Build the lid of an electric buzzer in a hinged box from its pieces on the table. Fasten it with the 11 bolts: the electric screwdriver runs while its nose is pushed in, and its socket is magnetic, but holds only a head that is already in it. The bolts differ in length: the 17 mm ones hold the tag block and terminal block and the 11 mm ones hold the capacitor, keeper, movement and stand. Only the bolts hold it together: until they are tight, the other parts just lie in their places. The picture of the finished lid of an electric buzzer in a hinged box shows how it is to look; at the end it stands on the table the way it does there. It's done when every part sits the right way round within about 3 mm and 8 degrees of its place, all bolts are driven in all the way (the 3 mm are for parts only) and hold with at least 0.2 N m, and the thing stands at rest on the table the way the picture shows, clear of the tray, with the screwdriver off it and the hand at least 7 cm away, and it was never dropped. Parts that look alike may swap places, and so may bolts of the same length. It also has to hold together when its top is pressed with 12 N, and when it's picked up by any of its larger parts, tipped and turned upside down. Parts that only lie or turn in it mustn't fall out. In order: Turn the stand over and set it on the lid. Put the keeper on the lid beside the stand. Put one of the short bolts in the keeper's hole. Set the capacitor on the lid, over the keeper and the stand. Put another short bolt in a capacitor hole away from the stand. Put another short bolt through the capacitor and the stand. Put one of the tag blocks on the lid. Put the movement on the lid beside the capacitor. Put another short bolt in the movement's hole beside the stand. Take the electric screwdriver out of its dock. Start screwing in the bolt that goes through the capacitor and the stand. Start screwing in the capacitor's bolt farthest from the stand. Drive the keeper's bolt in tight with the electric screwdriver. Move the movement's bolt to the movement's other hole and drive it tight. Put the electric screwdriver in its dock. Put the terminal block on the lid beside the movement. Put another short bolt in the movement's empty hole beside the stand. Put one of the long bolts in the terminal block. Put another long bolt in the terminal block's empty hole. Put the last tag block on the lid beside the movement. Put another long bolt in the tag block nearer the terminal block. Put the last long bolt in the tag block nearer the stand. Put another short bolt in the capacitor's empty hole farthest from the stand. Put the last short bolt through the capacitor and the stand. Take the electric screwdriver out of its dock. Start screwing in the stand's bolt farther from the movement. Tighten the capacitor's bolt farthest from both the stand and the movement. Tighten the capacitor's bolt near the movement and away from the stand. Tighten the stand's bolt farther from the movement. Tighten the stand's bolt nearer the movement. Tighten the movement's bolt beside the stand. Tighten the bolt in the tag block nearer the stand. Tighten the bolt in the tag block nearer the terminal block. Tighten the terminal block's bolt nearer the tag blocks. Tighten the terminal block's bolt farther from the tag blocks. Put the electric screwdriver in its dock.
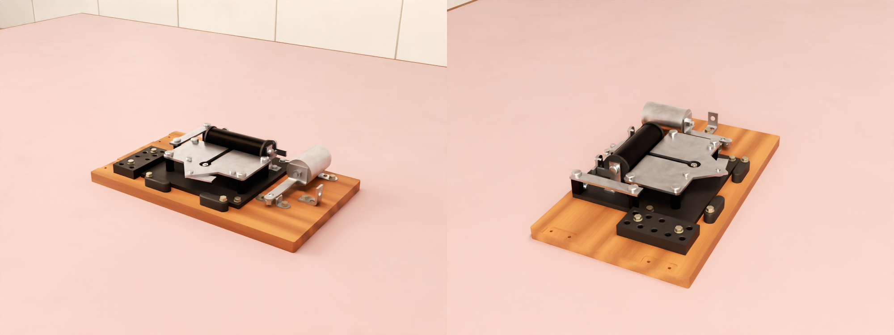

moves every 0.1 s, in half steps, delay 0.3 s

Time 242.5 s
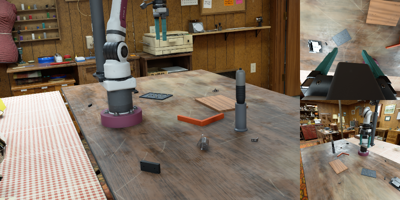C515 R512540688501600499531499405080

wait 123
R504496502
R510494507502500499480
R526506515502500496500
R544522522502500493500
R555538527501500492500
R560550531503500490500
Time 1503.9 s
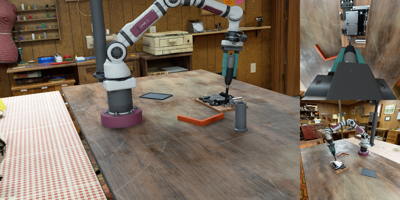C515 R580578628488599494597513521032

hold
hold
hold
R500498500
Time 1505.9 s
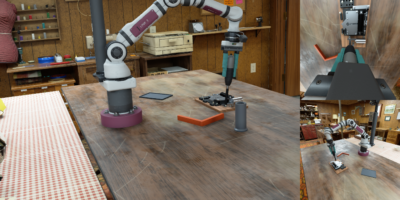C515 R579578627488599494597513521032

hold
R500502497
hold
hold
R500502500
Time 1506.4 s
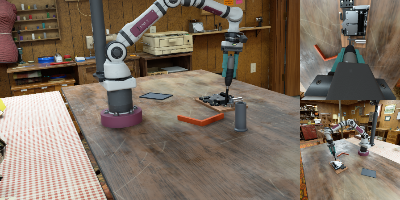C515 R579579627488599495597513521032

hold
hold
hold
hold
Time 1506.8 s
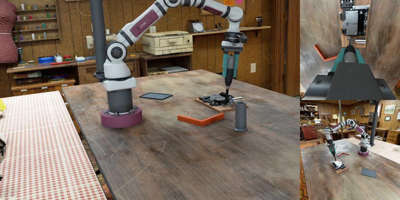C515 R579579627488599495597513521032

hold
hold
hold
hold
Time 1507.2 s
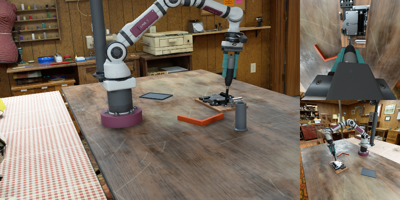C515 R579579627488599495597513521032

hold
hold
hold
hold
hold
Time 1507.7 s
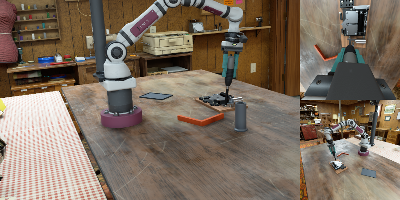C515 R579579627488599495597513521032

hold
hold
hold
hold
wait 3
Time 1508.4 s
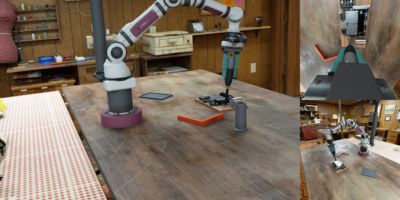C515 R579579627488599495597513521032

hold
hold
hold
hold
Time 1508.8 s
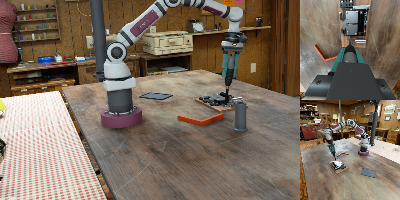C515 R579579627488599495597513521032

hold
hold
hold
hold
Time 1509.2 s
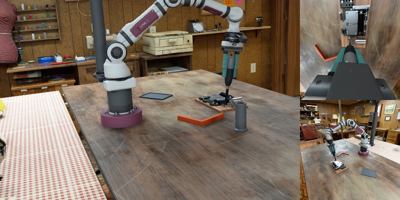C515 R579579627488599495597513521032

hold
hold
hold
hold
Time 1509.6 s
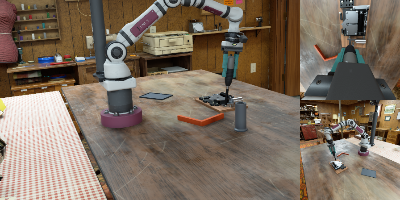C515 R579579627488599495597513521032

hold
hold
hold
hold
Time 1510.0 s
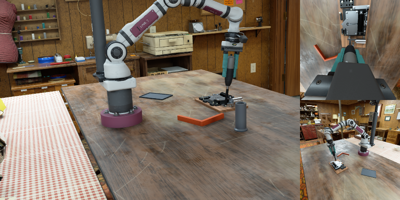C515 R579579627488599495597513521032

hold
hold
hold
hold
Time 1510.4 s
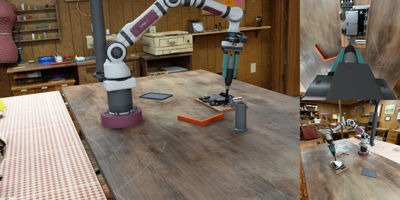C515 R579579627488599495597513521032

hold
R500500497
hold
R500502497
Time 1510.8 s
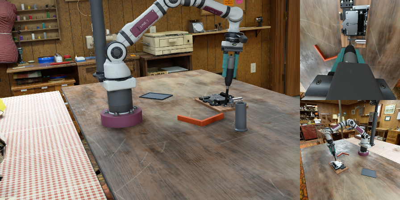C515 R579579627488599495597513521032

R500502497
R499500496
R499500496
hold
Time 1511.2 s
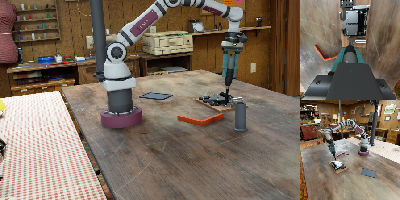C515 R579579627488599495597513521032

hold
hold
hold
hold
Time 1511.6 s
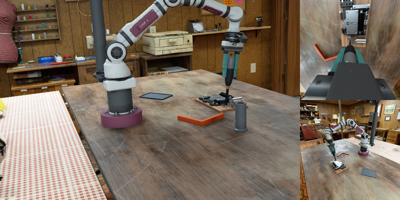C515 R579579626488599495597513521032

hold
hold
hold
hold
hold
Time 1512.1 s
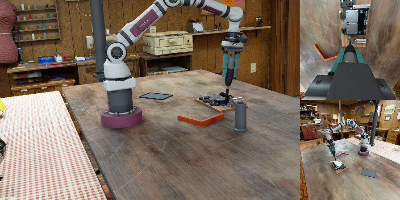C515 R579579626488599495597513521032

hold
hold
hold
hold
hold
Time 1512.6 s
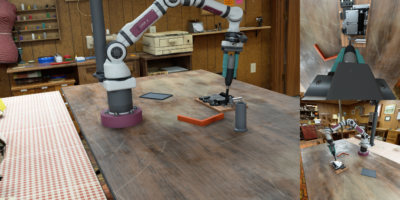C515 R579579626488599495597513521032

hold
hold
hold
hold
hold
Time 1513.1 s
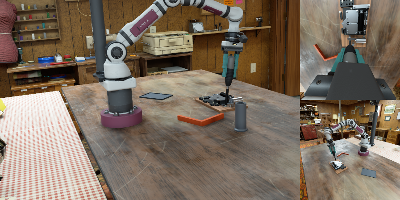C515 R579579626488599495597513521032

hold
hold
hold
hold
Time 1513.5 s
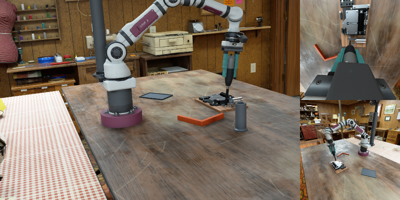C515 R579579626488599495597513521032

hold
hold
hold
hold
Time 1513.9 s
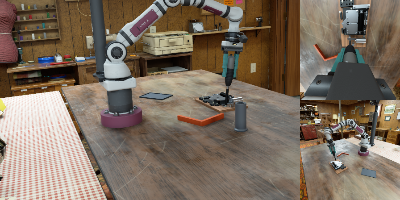C515 R579579626488599495597513521032

hold
hold
hold
hold
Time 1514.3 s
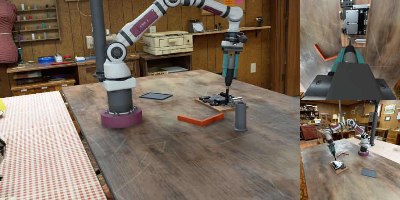C515 R579579626488599495597513521032

hold
hold
hold
hold
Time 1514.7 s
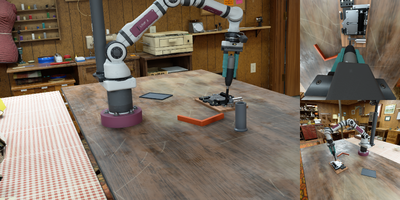C515 R579579626488599495597513521032

hold
hold
hold
hold
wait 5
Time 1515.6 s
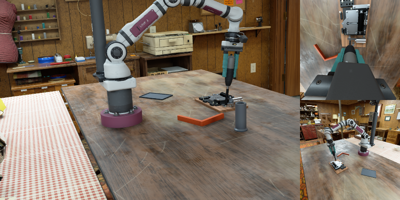C515 R579579626488599495597513521032

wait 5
R499504498
hold
R500506497
hold
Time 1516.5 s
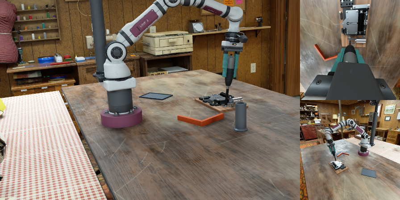C515 R579579626488599495597513521032

R499506498
hold
R500506500
hold
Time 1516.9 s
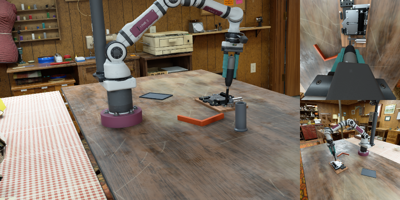C515 R580579626488599495597513521032

hold
hold
hold
hold
